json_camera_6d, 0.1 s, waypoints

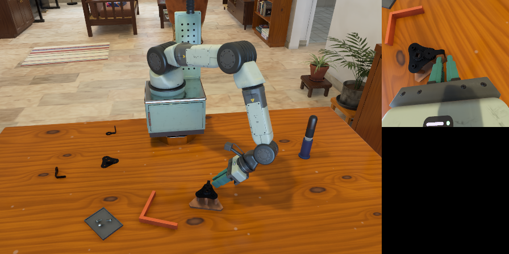R 95 202 1104, -69 54 48, 17 -53 83, 12. Camera 817, -1 -84 -55
{"arm": {"position": [0.095, 0.202, 1.104], "rotation": [-0.700, -0.660, -0.271, 0.174, -0.526, 0.832], "gripper": 0.012}}

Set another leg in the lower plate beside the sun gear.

{"arm": {"position": [0.111, 0.190, 1.092], "rotation": [-0.702, -0.658, -0.271, 0.174, -0.528, 0.831], "gripper": 0.012}}
